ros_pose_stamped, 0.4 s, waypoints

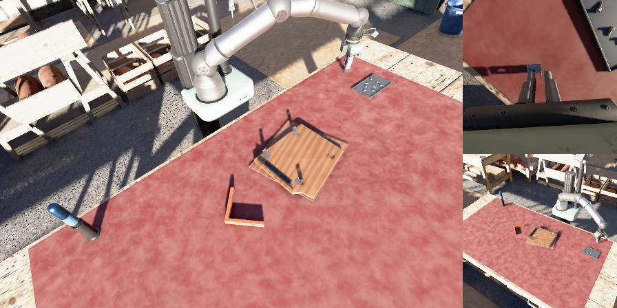R 366 589 43, 0 1 -100, 85 -52 -1, 14. Base. Camera 1001 -423 808, -57 27 -77, 58 80 -15
pose: {position: {x: 0.3661, y: 0.5895, z: 0.0435}, orientation: {x: -0.872, y: -0.490, z: 0.000, w: 0.004}}
gripper: {position: 0.0136}
base: {forward: 0.0000, left: 0.0000, turn_left: 0.000}

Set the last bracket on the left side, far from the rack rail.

pose: {position: {x: 0.3673, y: 0.5911, z: 0.0255}, orientation: {x: -0.870, y: -0.493, z: 0.000, w: 0.004}}
base: {forward: 0.0000, left: -0.0003, turn_left: 0.000}
